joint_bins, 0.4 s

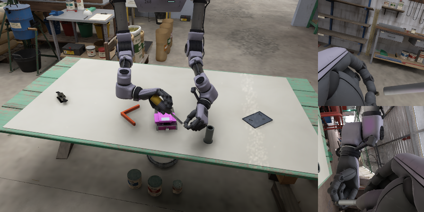R joints 10 -5 83 80 -67 -127, 538 0 214, 67 55 -49, -25 80 55, 24, tips 15 25 124, 22 64 125, 5 64 125, -12 59 122, -31 59 109. L joints 12 -5 73 50 -34 -6, 591 82 138, 25 -74 -62, -97 -18 -17, 0, tips 16 -40 108, 21 -50 109, 5 -45 65, -12 -42 57, -28 -39 52. Torso joints 605. Base. Camera 1378 -104 827, -81 7 -58, 7 100 1

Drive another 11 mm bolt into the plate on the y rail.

128 128 128 128 128 128 25 128 128 128 128 128 128 128 128 128 128 128 128 128 128 128 128 128 128 128 128 128 0 128 128 128 128 128 128 128 128 128 128 128 128 128 128 128 128 126 123 137
